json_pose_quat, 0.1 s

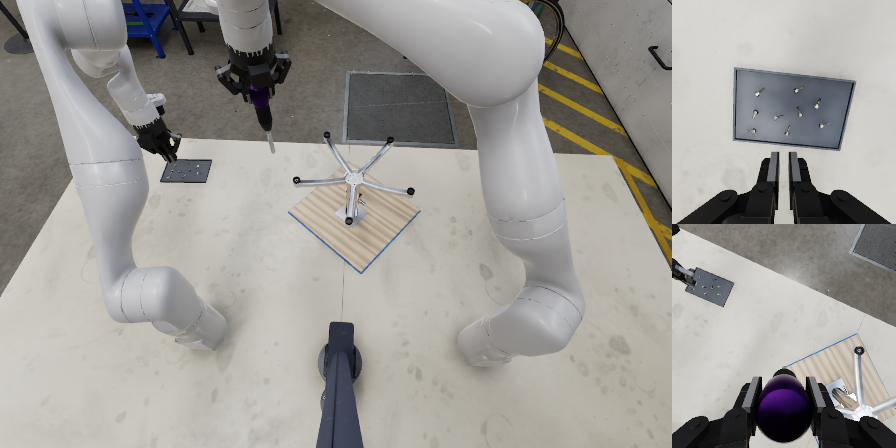R 446 189 1165, 31 15 -94, 43 -90 0, 37. L 535 539 863, 0 0 -100, 15 -99 0, 8. Camera -93 4 1570, 51 3 -86, 6 -100 0
{"right": {"position": [0.446, 0.189, 1.165], "rotation": [0.040, -0.961, -0.217, -0.168], "gripper": 0.037}, "left": {"position": [0.535, 0.539, 0.863], "rotation": [0.000, 0.997, 0.075, 0.000], "gripper": 0.008}}

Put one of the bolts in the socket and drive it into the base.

{"right": {"position": [0.445, 0.189, 1.165], "gripper": 0.027}, "left": {"position": [0.538, 0.538, 0.856], "rotation": [0.001, 0.980, 0.201, 0.000], "gripper": 0.009}}
